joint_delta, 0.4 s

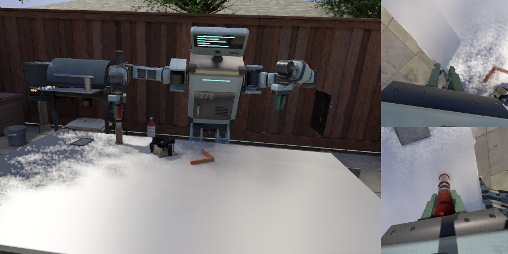R joints 88 97 -64 106 -87 86 114, 366 -560 168, 0 1 -100, -97 25 0, 34. L joints 128 67 -85 118 102 -102 84, 423 323 271, 0 0 -100, 52 -86 0, 22. Torso joints 405. Base. Camera 1756 -139 522, -96 0 -28, -2 100 5

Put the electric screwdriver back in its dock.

R496501497501499493500467 L500500500500500500501500
